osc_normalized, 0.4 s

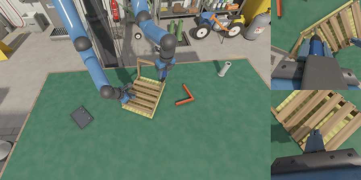R 575 -100 85, -1 64 -77, 100 -1 -2, 2. L 619 90 211, -1 0 -100, -13 -99 0, 34. Base. Camera 994 -290 802, -52 26 -81, 53 85 -6

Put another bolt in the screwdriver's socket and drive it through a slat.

[0.017, 0.035, -0.073, 0.016, -0.022, 0.011, 0.91, 0.002, -0.003, -0.007, 0.000, 0.000, 0.000, 0.51, 0.000, 0.000, 0.000]
